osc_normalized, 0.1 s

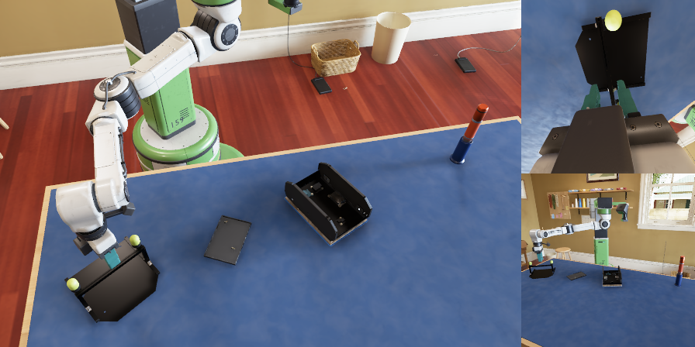R 625 -600 906, 0 1 -100, -100 -7 0, 34. Base. Camera 1266 -677 1819, -49 44 -75, 67 74 0

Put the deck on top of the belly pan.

[-0.006, -0.011, -0.035, -0.001, -0.005, -0.004, 0.27, 0.000, 0.000, 0.000]
